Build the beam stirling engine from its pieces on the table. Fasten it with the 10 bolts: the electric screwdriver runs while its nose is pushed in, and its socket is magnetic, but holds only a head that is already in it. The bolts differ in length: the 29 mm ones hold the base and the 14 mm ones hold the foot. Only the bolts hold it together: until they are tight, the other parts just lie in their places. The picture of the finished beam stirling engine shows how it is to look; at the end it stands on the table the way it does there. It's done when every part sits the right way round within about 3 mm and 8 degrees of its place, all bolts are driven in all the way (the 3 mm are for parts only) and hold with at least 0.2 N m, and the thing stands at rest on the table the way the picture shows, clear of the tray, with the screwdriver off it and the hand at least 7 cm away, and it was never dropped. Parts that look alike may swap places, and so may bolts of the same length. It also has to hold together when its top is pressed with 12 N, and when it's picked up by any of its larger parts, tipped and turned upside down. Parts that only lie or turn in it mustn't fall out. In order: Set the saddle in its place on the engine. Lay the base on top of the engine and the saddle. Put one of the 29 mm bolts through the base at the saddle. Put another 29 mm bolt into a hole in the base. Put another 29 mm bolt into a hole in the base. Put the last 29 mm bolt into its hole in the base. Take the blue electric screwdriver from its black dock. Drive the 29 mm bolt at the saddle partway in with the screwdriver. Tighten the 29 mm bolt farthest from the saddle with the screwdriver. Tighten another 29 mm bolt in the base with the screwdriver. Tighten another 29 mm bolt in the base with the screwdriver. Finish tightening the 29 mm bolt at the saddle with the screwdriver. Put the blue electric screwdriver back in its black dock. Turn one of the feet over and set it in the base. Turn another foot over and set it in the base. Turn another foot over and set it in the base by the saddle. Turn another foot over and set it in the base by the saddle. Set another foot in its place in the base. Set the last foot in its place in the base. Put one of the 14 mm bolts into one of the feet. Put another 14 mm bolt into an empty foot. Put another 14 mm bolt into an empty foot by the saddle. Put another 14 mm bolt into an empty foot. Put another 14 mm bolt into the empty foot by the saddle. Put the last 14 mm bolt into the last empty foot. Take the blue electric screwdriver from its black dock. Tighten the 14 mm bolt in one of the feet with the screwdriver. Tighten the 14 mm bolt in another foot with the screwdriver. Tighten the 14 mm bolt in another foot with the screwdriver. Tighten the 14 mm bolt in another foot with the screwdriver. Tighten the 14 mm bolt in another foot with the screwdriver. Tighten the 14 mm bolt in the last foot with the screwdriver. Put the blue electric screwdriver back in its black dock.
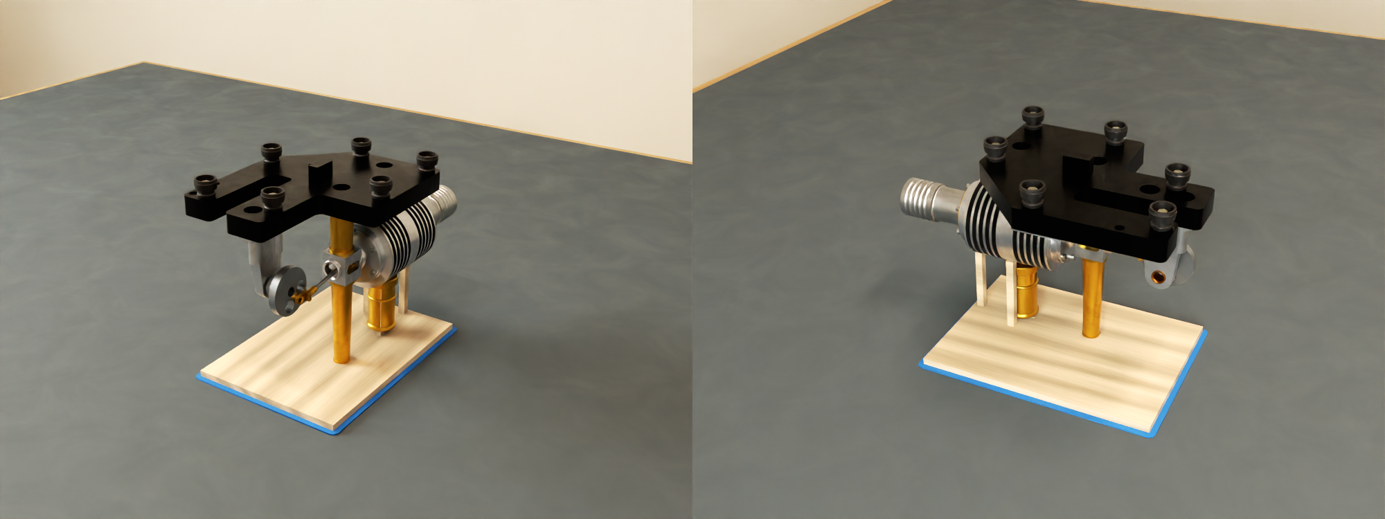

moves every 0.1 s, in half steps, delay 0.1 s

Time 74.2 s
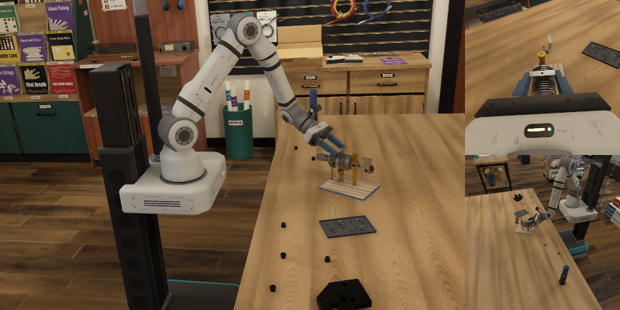C522 R585662630566549443435500424051e506552644

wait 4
R500504500
R500498500
R500494500
R500490500
R500492500
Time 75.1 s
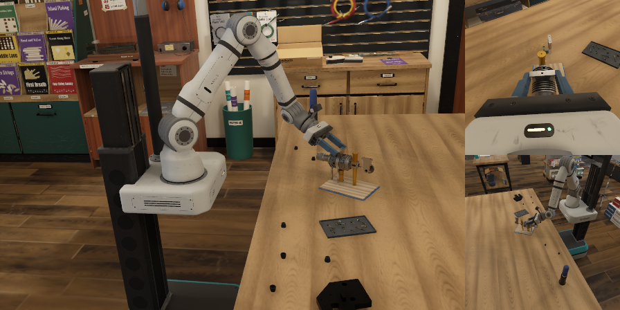C522 R585661630566550444435500424051e505551643

hold
R500498500
R500498500
hold
hold
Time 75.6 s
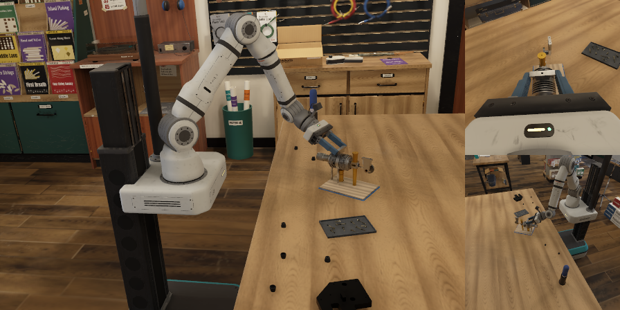C522 R585660630566550444435500424051e504551643

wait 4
R500502500
R500504500
R500504500
R499504498
hold
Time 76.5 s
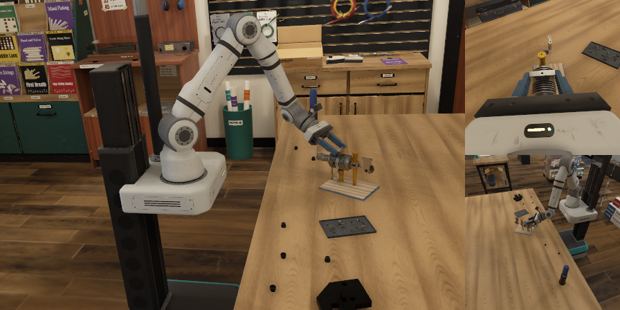C522 R585661630566550444435500424051e505551643

R500504500
hold
R500504500
hold
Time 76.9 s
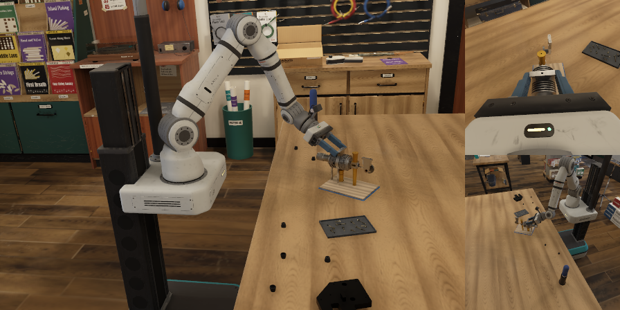C522 R585662630566550444435500424051e505552643

R500504500
R500506500
hold
hold
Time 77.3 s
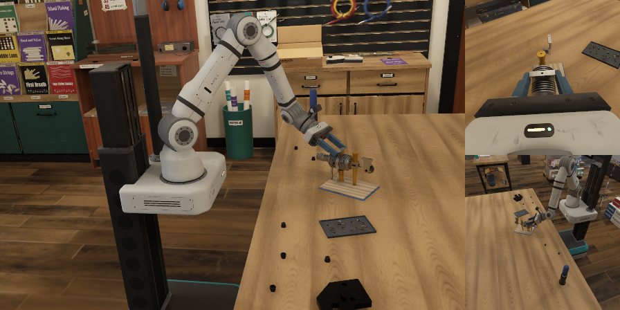C522 R585662630566549443435500424051e506552644

hold
hold
hold
hold
R500506500501500502514
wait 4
